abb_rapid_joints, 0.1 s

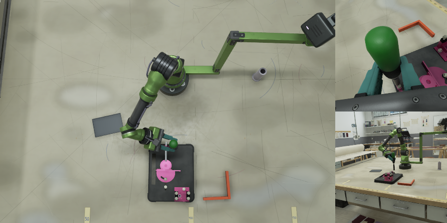R joints 15 16 -17 118 29 97 14, 349 -5 191, 21 80 -56, 97 -25 0, 36. Camera 417 -34 1364, -18 1 -98, 0 100 1
MoveAbsJ [15.4,16.0,-17.4,118.3,28.5,96.6,13.6], vmax, fine, tool0;
g_MoveTo 36.2;

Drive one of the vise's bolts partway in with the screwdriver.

MoveAbsJ [15.1,15.9,-17.2,118.5,29.0,96.4,13.9], vmax, fine, tool0;
g_MoveTo 20.3;
